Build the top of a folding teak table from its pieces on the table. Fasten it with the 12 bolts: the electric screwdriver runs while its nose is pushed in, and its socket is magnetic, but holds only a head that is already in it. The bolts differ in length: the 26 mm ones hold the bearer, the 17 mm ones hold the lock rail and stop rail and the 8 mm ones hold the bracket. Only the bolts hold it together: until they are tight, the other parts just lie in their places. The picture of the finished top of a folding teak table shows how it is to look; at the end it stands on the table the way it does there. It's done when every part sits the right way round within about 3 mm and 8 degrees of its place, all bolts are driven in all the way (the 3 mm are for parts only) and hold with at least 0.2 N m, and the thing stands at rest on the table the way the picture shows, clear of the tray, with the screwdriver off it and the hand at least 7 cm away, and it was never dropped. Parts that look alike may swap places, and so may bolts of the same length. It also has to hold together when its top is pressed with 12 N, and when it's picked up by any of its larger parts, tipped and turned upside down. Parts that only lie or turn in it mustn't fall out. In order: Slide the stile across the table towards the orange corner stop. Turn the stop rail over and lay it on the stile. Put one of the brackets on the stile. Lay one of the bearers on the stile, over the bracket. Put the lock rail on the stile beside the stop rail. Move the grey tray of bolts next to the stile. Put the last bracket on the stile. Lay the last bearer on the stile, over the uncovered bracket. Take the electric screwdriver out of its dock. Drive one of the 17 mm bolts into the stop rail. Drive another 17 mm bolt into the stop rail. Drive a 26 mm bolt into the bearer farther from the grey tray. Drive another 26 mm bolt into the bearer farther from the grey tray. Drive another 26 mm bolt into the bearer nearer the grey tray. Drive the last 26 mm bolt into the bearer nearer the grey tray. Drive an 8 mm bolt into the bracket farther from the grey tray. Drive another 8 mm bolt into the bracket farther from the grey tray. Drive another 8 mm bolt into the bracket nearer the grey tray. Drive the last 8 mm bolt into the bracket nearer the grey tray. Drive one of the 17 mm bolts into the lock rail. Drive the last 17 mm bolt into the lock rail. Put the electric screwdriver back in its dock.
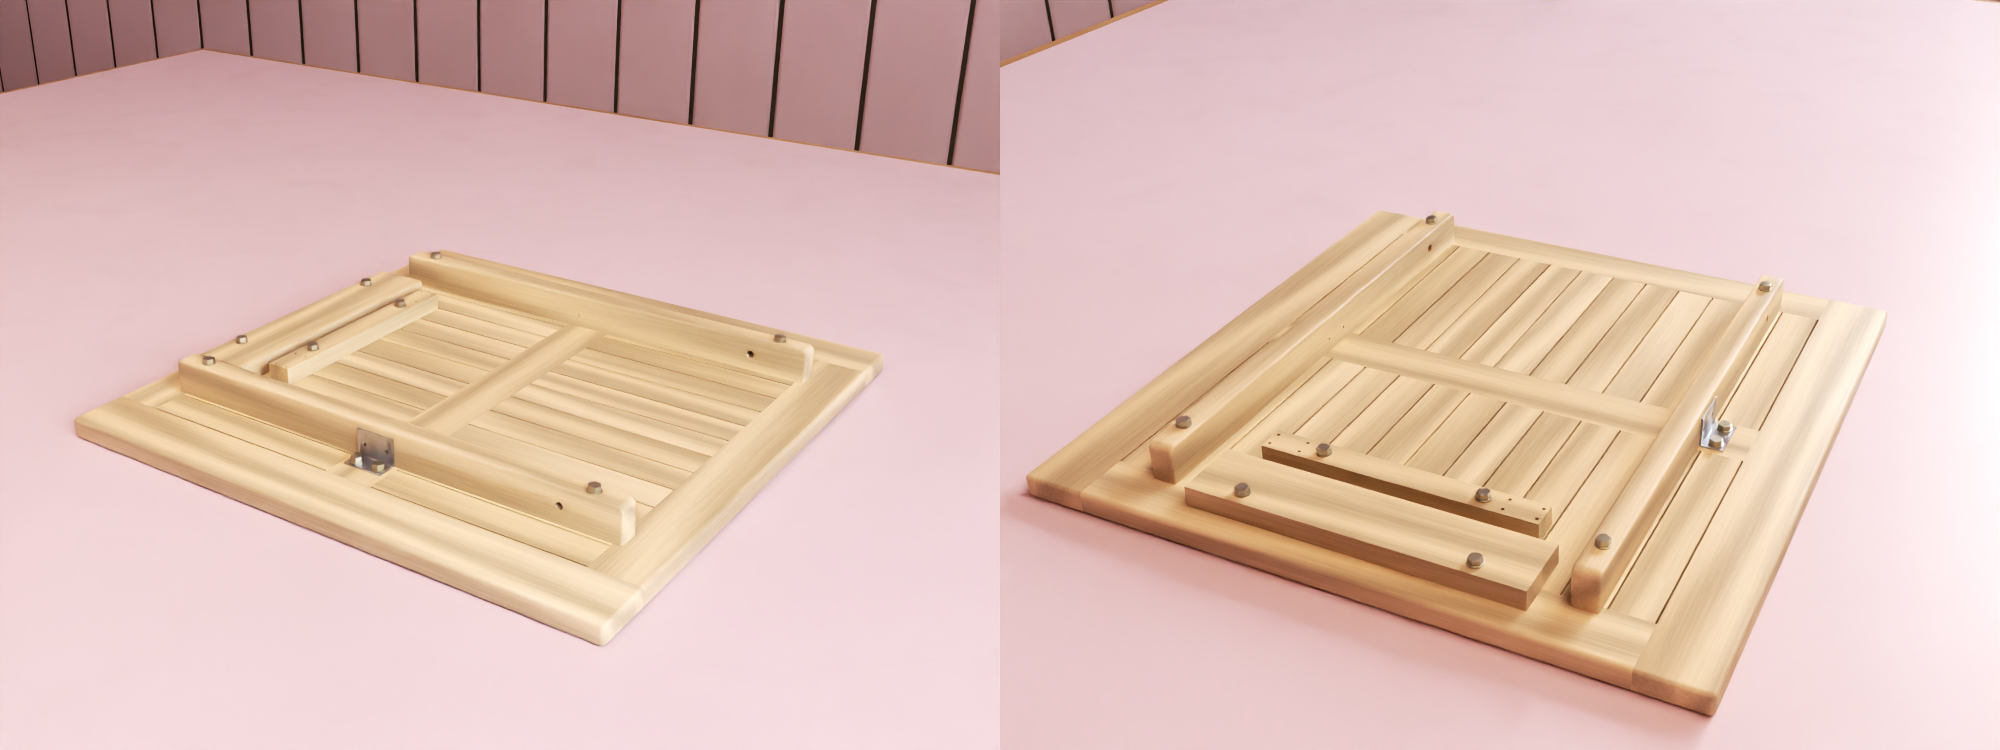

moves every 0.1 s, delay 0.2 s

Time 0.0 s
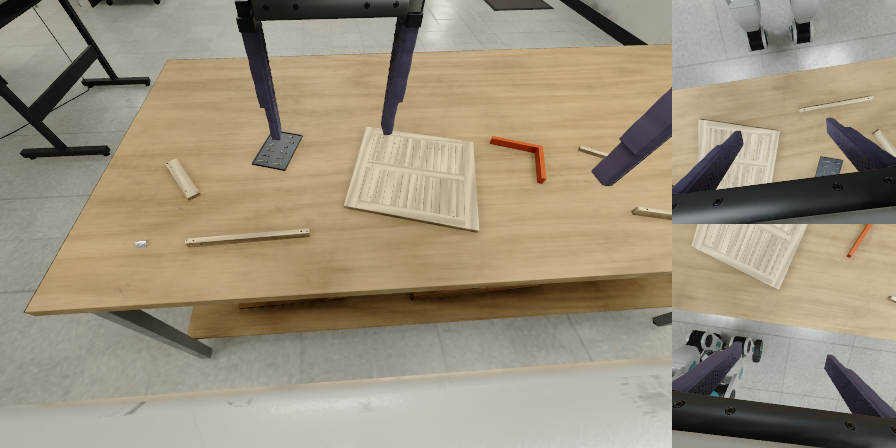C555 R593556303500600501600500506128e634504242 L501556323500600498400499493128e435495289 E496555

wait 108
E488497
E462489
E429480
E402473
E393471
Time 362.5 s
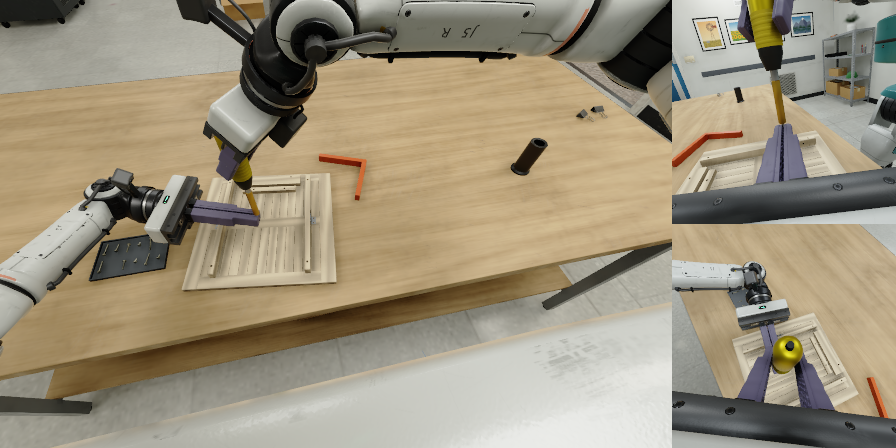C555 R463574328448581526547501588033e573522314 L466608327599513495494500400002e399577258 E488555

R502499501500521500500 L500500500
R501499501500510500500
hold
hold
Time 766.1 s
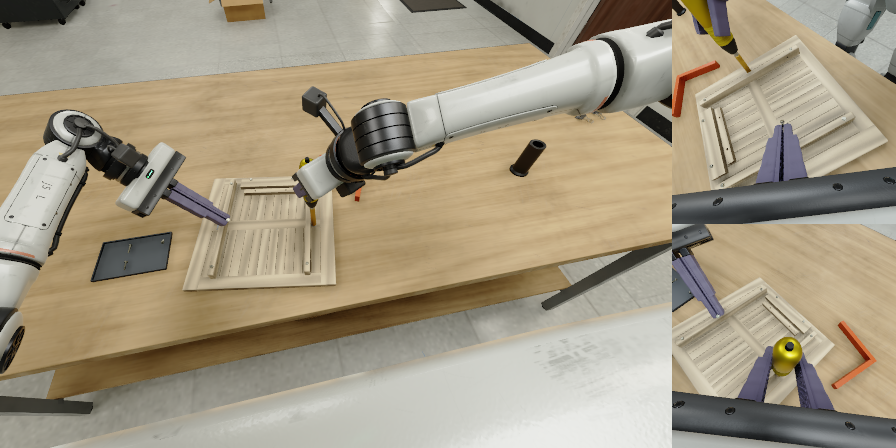C554 R487602343458579545574501567032e587526312 L446621336566575495475515404002e404576263 E488555

L525502509489491487500
L515511505493495493500
L505517503497498497500
L500520502
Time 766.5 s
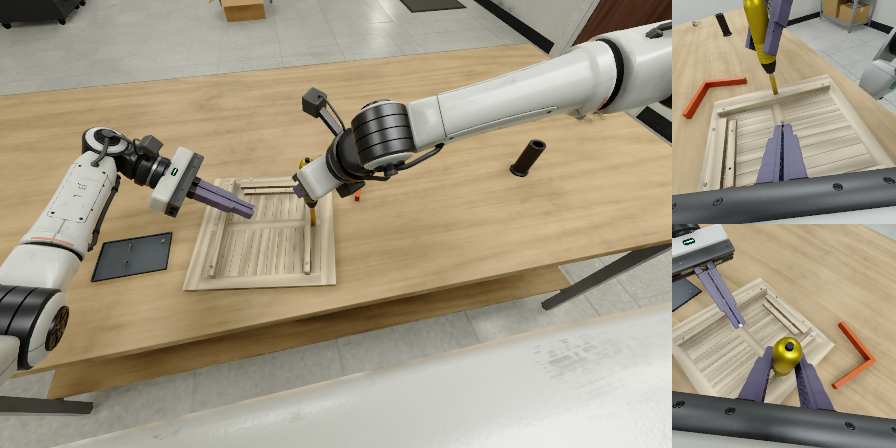C554 R487602343458579545574501567032e587526312 L458620341582557495493501400002e413577269 E488555

L500519501
L500514501
L500510500
L499506500
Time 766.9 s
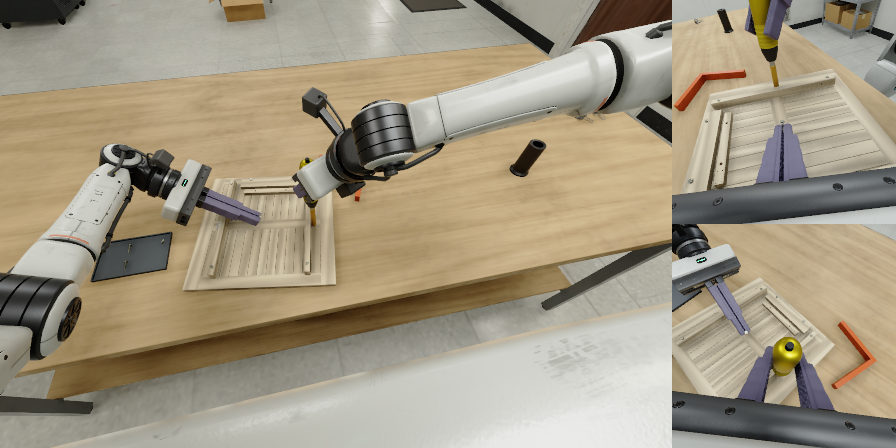C554 R487602343458579545574501567032e587526312 L459628341583556495494499400002e416576271 E488555

L499504499
L499502500
hold
L499502500
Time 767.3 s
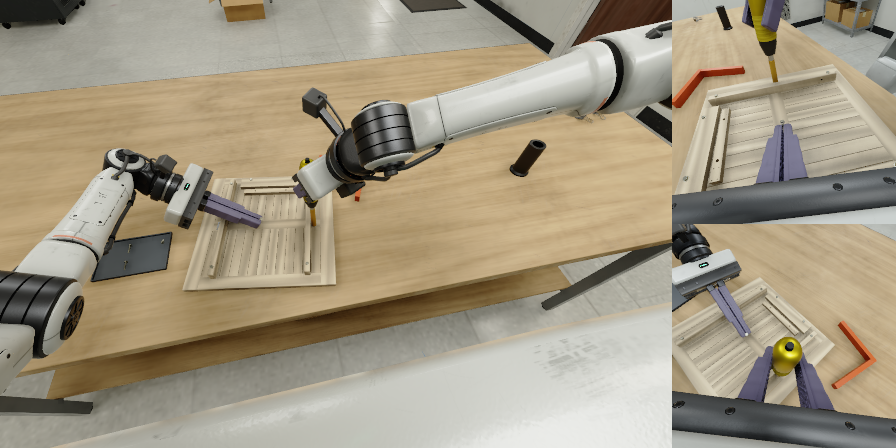C554 R487603343458579546574501567032e587526312 L459630341583556495494500400002e417576272 E488555

hold
hold
hold
hold
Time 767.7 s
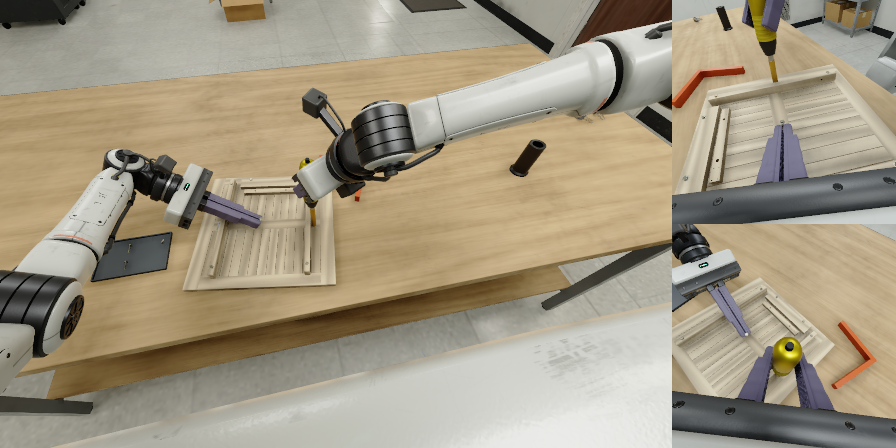C554 R487603343458579546574501567032e587526312 L459630341583556495494500400002e417576272 E488555

hold
hold
hold
hold
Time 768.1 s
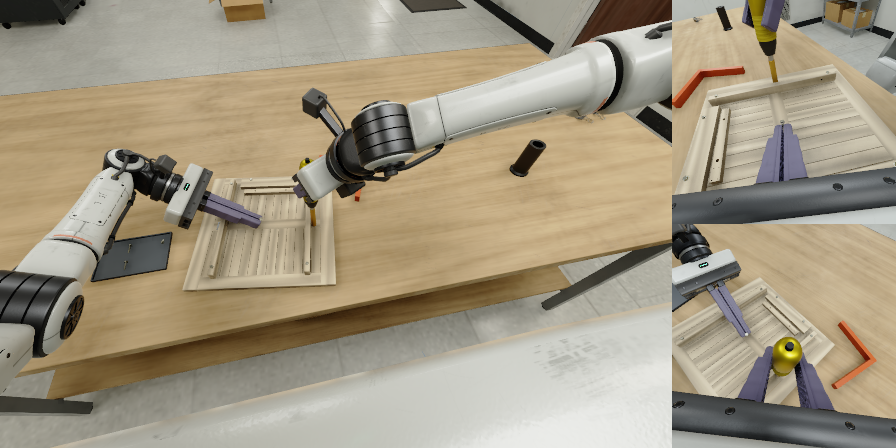C554 R487603343458579546574501567032e587526312 L459630341583556495494500400002e417576272 E488555

hold
hold
hold
hold
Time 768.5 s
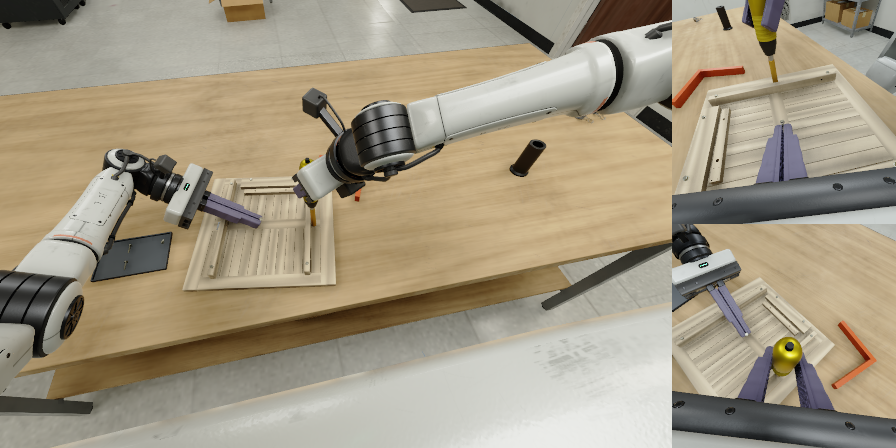C554 R487603343458579546574501567032e587526312 L459630341583556495494500400002e417576272 E488555

hold
hold
hold
hold
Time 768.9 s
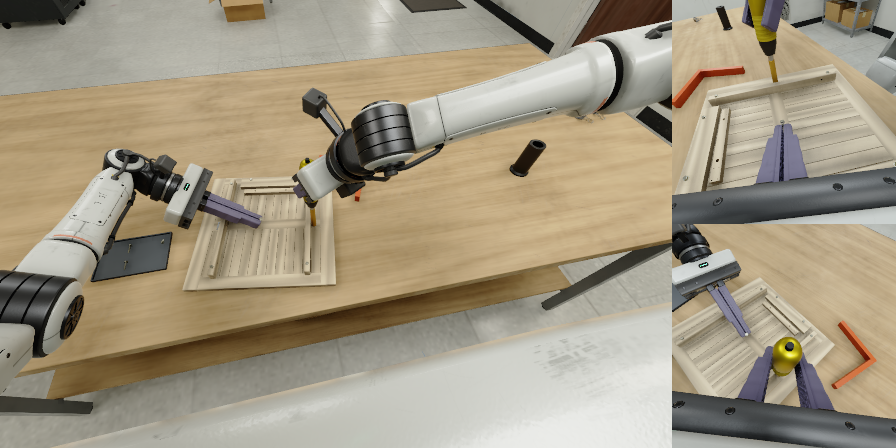C554 R487603343458579546574501567032e587526312 L459630341583556495494500400002e417576272 E488555

hold
hold
hold
R500505501
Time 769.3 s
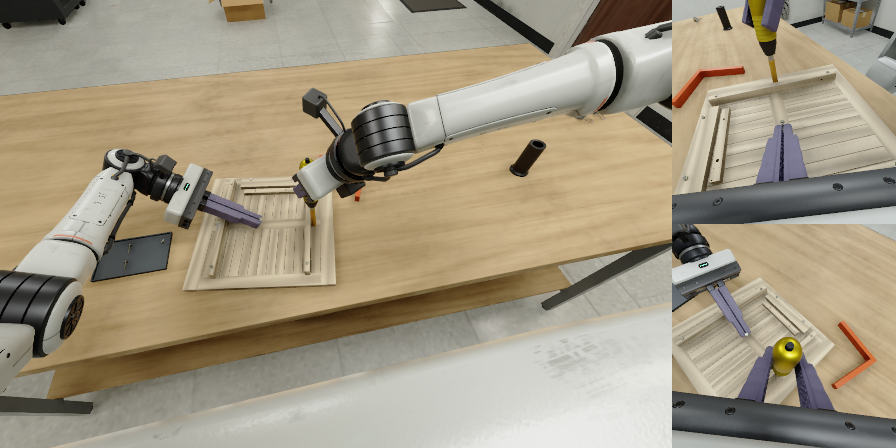C554 R487603343458579546574501567032e587526312 L459630341583556495494500400002e417576272 E488555

hold
R500505500
R500506500
hold
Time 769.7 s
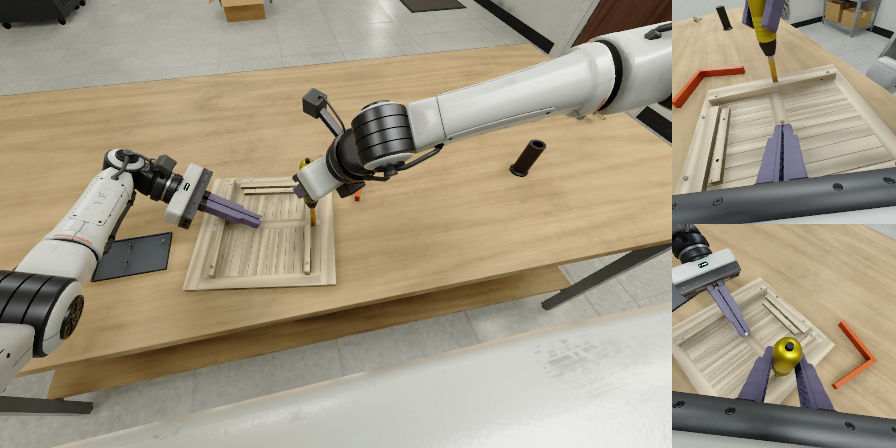C554 R487603343458579545574501567032e587527312 L459630341583556495494500400002e417576272 E488555

hold
hold
hold
hold
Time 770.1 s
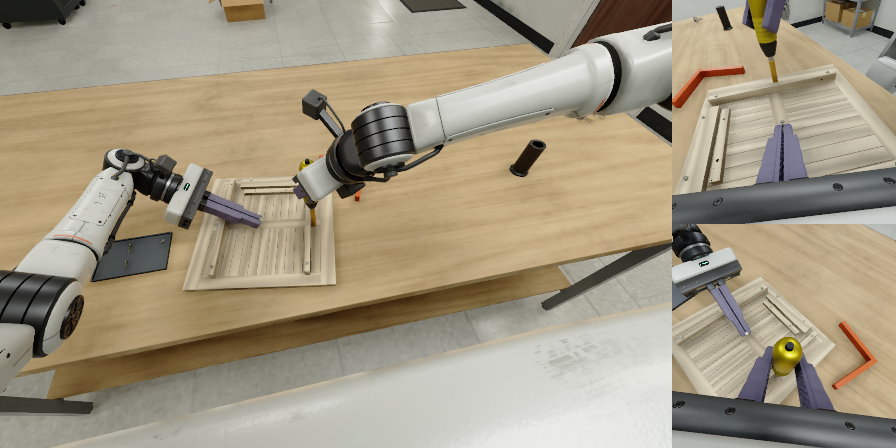C554 R487603343458579545574501568032e587527312 L459630341583556495494500400002e417576272 E488555

hold
hold
Re502514500
hold
hold
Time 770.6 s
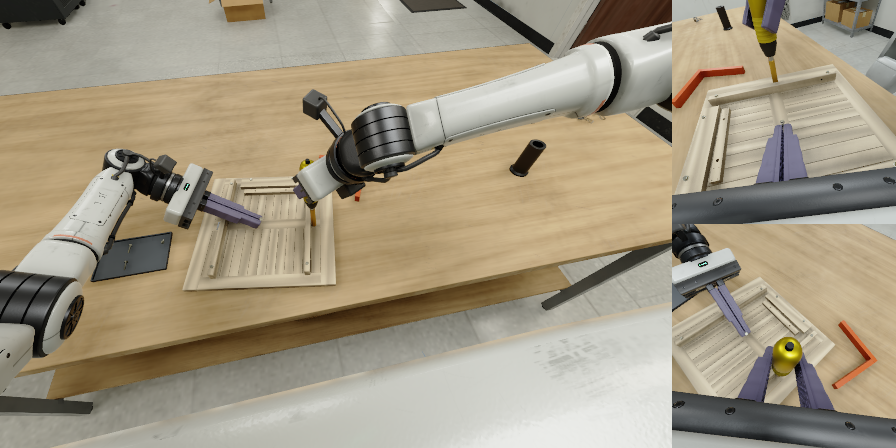C554 R487603343458579546574501567032e587527312 L459630341583556495494500400002e417576272 E488555

hold
hold
hold
hold
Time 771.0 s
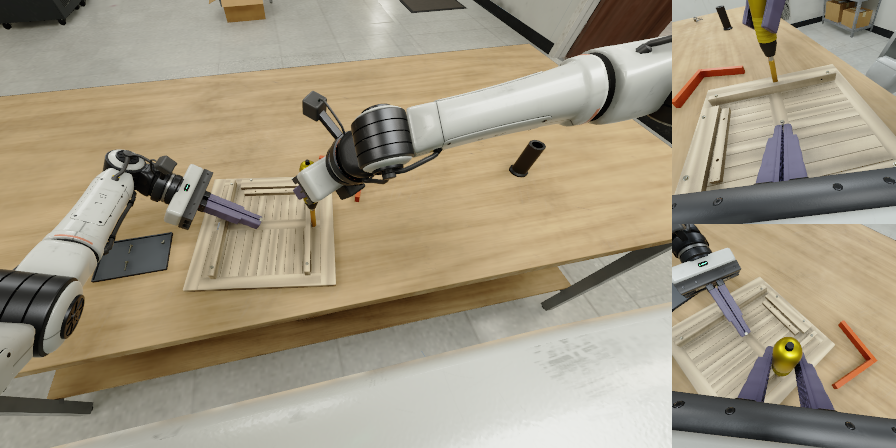C554 R487604343458579546574501567032e588530312 L459631341583556495494500400002e417576272 E488555

hold
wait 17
R500504500
R500500500
R500494500
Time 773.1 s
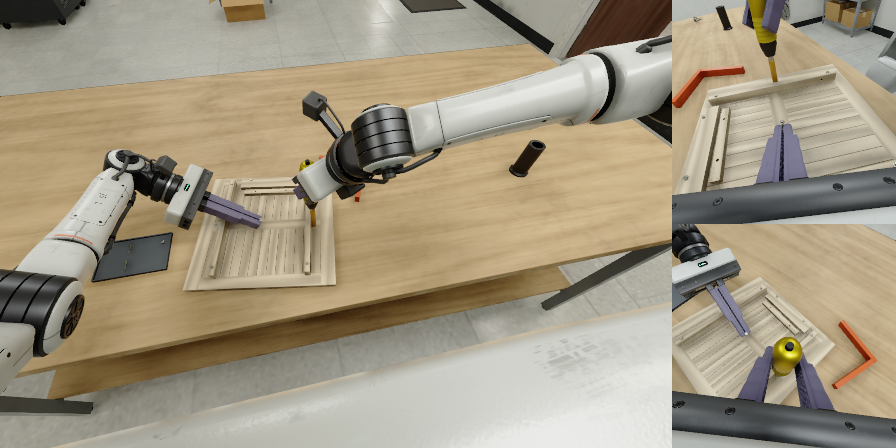C554 R487604343458579546574501567032e588530312 L459631341583556495494500400002e417576272 E488555

R500487501
R500474501 L499502500500499501500
R501462498 L499500499
R499458495500502500500 L499496499
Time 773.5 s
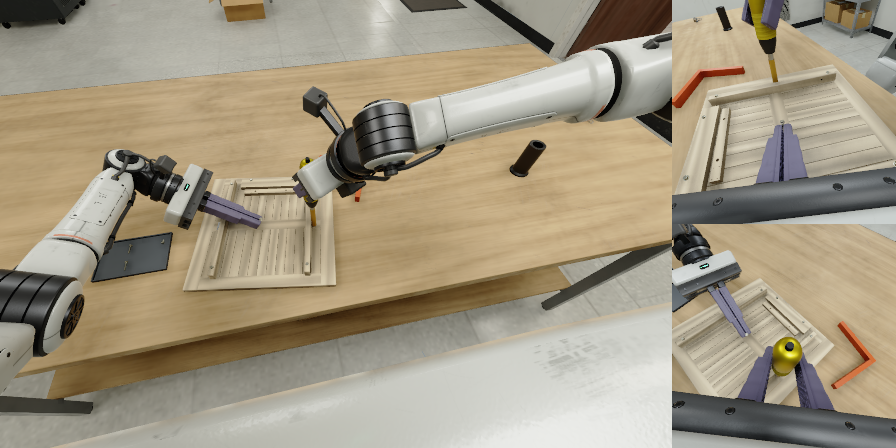C555 R487601343458579545574501567032e588528311 L459631341583556495494500400002e417575272 E488555

R491462493499507499500 L500485498500499499500
R482472490499513499500 L502477496501497495500
R473483487500520499500 L507478487501492489500
R467490484500525500500e431484506 L512481479501488484500e491543451
